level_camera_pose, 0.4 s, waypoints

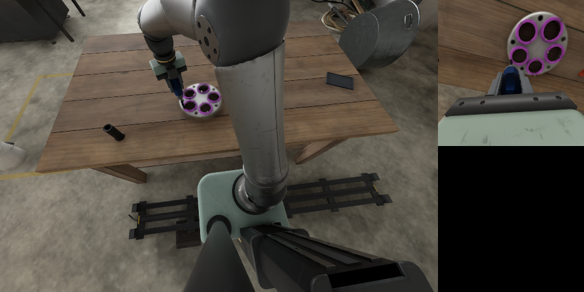R -174 449 462, 1 100 0, 89 -1 46, 33. Base. Camera 631, 0 91 40, 100 0 0
R457612365501600500589499546033 B500500500

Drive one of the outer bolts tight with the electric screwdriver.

R456613366501600500589499546023
